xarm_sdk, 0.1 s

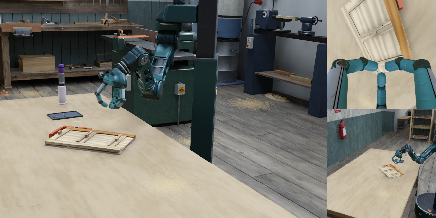R 228 559 141, 19 23 -95, -84 -46 -28, 17, tips 0 -17 137, 15 8 136, -15 8 136. Base. Camera -239 2198 593, 14 -96 -26, -99 -16 3
arm.set_servo_cartesian([227.9, 559.0, 140.6, -163.9, 6.3, -59.5])
arm.set_gripper_position(99)
arm.move_thumb(0.0, -17.0, 136.7)
arm.move_index(14.6, 8.4, 136.3)
arm.move_middle(-14.7, 8.5, 136.1)
base.move(0.0, 0.0, 0.0)

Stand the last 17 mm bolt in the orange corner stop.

arm.set_servo_cartesian([229.7, 558.4, 140.3, -163.9, 6.3, -59.4])
arm.set_gripper_position(100)
arm.move_thumb(0.0, -17.1, 136.6)
arm.move_index(14.2, 8.0, 136.0)
arm.move_middle(-14.9, 8.4, 136.1)
